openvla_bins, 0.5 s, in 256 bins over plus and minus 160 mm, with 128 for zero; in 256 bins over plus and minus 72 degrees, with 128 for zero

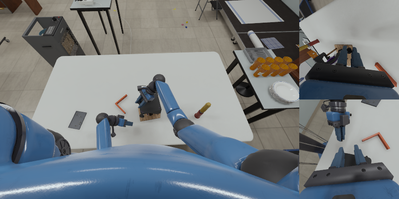R -73 32 835, -58 66 48, -51 -75 41, 32. L -144 177 894, 61 27 74, -76 -5 65, 17. Base. Camera 977, 0 -46 -89

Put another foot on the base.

130 144 109 105 98 155 96 139 92 103 169 170 113 0 128 128 128
